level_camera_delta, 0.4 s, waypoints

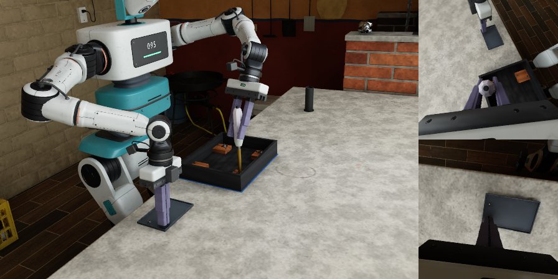R -159 615 951, -4 99 -9, 48 10 87, 2. L 58 467 1185, -28 90 -32, -75 1 67, 28. Base. Camera 637, -2 38 93, 100 5 0

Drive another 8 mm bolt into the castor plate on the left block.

R500500500500500500504 L500505501500500501472 B500500500
